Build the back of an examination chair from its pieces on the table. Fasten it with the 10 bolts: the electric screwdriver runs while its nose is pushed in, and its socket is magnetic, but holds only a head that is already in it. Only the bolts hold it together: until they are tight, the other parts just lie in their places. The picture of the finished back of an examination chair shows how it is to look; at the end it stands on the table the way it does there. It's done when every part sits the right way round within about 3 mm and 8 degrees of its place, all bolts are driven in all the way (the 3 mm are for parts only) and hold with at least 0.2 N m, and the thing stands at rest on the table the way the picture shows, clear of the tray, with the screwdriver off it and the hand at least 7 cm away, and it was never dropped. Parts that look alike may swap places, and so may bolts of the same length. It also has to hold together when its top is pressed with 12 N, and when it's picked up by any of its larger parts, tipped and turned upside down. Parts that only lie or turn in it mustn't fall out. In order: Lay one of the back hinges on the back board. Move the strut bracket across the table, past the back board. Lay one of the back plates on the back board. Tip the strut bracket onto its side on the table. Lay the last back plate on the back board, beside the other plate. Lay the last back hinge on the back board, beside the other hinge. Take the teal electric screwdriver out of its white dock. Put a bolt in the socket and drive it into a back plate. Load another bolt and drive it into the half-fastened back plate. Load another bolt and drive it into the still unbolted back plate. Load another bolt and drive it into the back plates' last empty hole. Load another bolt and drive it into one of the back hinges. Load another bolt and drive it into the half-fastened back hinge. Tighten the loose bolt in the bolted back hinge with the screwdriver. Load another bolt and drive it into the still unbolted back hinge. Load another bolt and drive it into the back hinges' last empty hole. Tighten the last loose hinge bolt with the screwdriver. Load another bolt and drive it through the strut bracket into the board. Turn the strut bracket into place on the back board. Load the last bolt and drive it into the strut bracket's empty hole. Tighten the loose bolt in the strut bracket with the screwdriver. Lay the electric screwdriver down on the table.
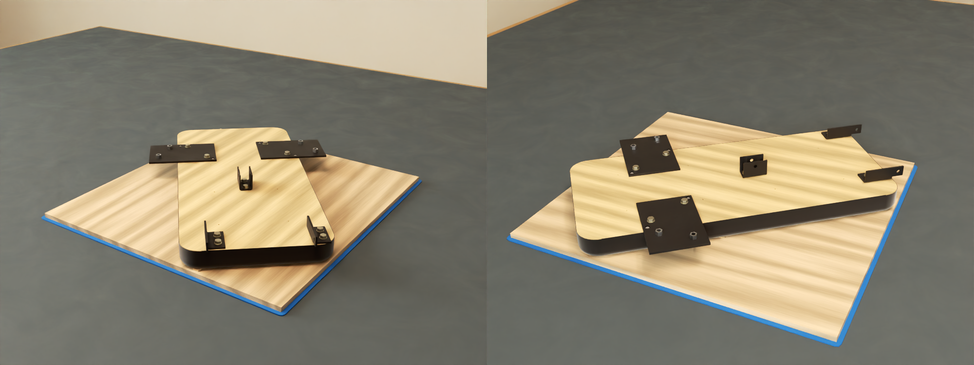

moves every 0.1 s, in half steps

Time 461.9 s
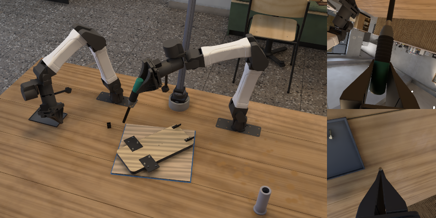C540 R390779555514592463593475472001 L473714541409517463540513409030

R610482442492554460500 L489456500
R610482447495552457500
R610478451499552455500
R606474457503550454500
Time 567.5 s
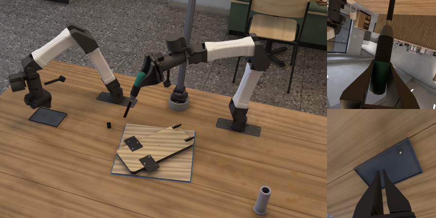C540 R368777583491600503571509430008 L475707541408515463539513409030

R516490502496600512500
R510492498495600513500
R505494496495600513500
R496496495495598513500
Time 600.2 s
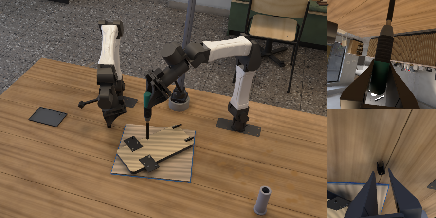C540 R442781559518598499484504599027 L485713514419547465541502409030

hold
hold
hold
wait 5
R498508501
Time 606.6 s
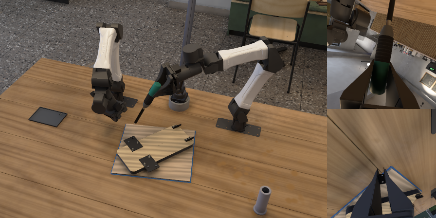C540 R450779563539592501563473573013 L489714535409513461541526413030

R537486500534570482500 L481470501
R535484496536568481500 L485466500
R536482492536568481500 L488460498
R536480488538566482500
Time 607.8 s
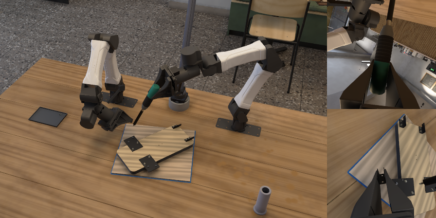C540 R468770551569572501553450431013 L488716535409513461541526413030

R513484447556556479500
R508486445558556478500
R504488446556554479500
R500490448554550480500
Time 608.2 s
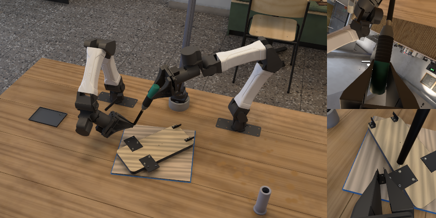C540 R469768541578563499517477404013 L488716535409513461541526413030

R501490454545538484500
R503486464533526486500
R506480478520516490500
R506474489507508495500
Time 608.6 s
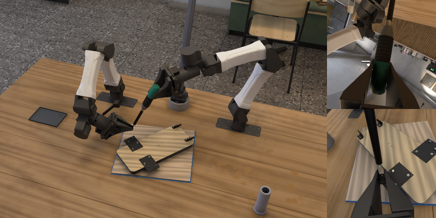C540 R470766536582558498500496400013 L488716535409513461541526413030

R507478495
R506480498
hold
hold
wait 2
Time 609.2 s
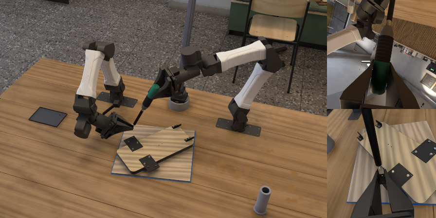C540 R470765536582558498500497400013 L488716535409513461541526413030

hold
hold
hold
hold
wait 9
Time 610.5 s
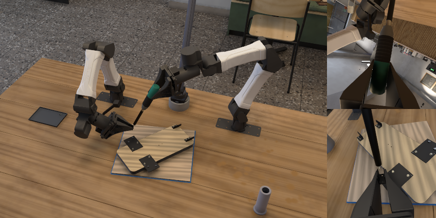C540 R470765536582558498500497400013 L488716535409513461541526413030

hold
hold
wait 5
R504486498
R507492501500500500500 L488454498499500518500
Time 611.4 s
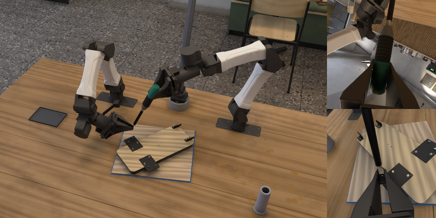C540 R470765536582558498500497400013 L488716535409513461541526413030

R510496503502498499500 L488456498
R512496504 L487456501501500519500
R510496503502498499500 L487454501
R507498501
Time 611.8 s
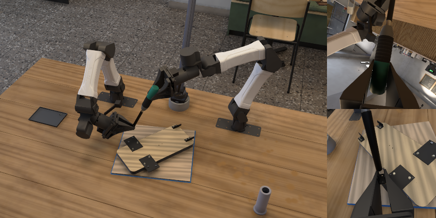C540 R472765536582558500501498400013 L487718535409514461541527413030

hold
hold
hold
hold
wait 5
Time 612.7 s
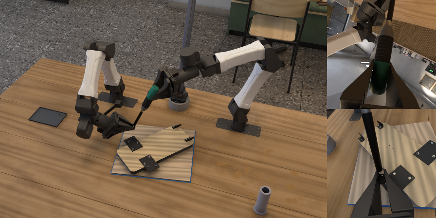C540 R472765536582558500501498400013 L487718535409515461541527413030

hold
hold
hold
hold
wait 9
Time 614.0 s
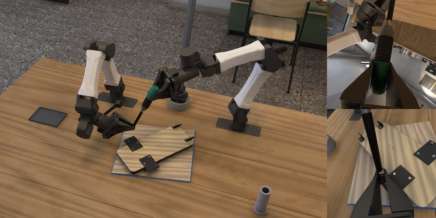C540 R472765536582558500501498400013 L487718535409515461541527413030

L488452498499500518500
L488454498
L488456498
L488452498497500519500
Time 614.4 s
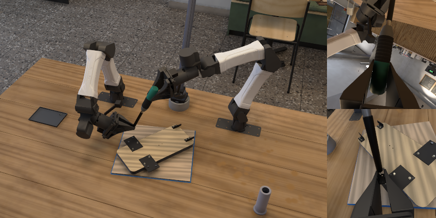C540 R472765536582558500501498400013 L487718535409515461542526413030

L488454498
L488456496
hold
L488456498498500516500
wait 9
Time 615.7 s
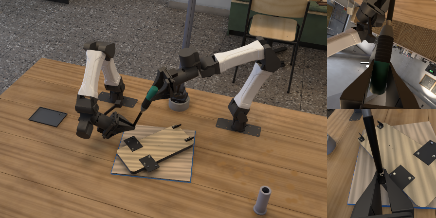C540 R472765536582558500501498400013 L487718535409515461542527413030

hold
hold
hold
hold
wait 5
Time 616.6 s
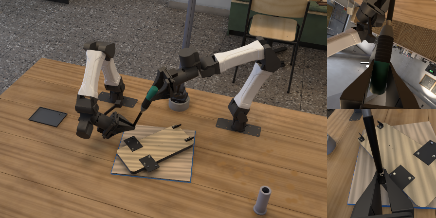C540 R472765536582558500501498400013 L487718535409515461542527413030

hold
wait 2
R503496501 L490458497
R503494503 L493464488495496513500
R504494505503500497500 L495474476492494512500
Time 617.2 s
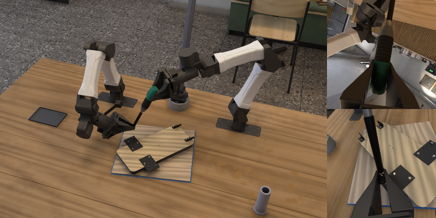C540 R472765536582558500501498400013 L487719534409515460542526413030

R506490509505498496500 L496480469490490508500
R508488510 L501482465490488506500
R509488511506498493500 L500484463490486506500
L501482465
L503474466486492508500
L507464469480498510500
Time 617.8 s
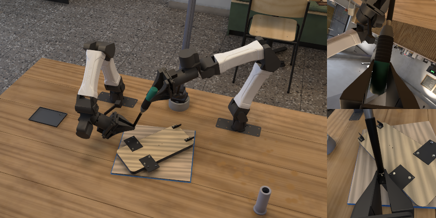C540 R472765536582558500501498400013 L486719534409515462540525412030

L506462472472510511500
L506462472464522512500
L502470469460530512500
L499476466459532510500
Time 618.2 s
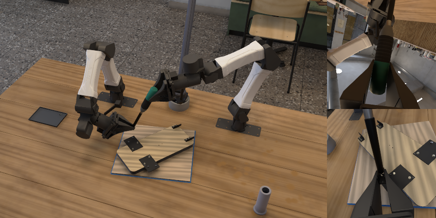C540 R472765536582558500501498400013 L487719534402510484517512402030

L495470465457530511500
L492460464456528514500
L489458463462520513500
L489458461469508515500
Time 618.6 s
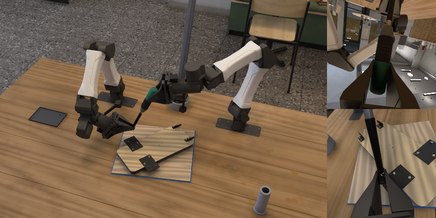C540 R472765536582558500501498400013 L487719534401509509491499400030

L491460463474496515500
R511486511506498493500 L493462466477490514500
hold
hold
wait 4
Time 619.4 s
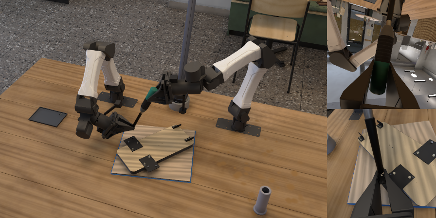C540 R472765536582558500501498400013 L487719534401509511489497401030

hold
hold
hold
hold
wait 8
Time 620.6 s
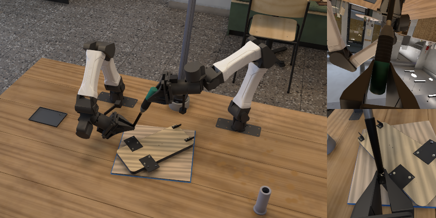C540 R472765536582558500501498400013 L487719534401509511489497401030

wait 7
R510486509 L492466469483490511500
R508484503501500493500 L492480486490494508500
R507482495499502492500 L492496507500502504500
R505480487494502491500 L495504526507510501500
R504478483493504492500 L497510536512514497500
R506478483 L498512538512514497500
R506478483 L500510537
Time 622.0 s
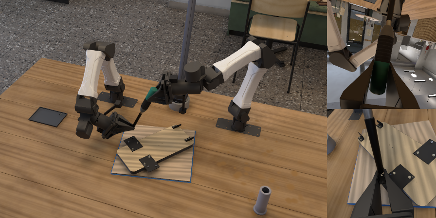C540 R472766536581558499501498400013 L487719536401508513487498401030

L502500536513508501500
L504494535518500501500
L504494535525488498500
L502494536532476498500
